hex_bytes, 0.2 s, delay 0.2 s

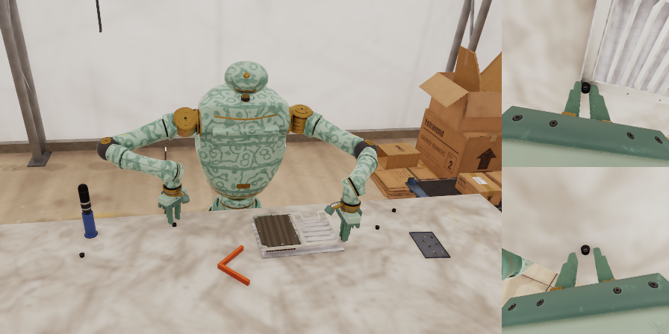R -255 979 1315, 0 100 0, -57 0 -82, 28. L 380 947 1206, 0 100 0, -17 0 98, 15. Base. Camera 1013, 2 49 87, 100 -4 0

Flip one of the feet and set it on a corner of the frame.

7FD7FA875800800800BE480980B825800800800FFF800800800
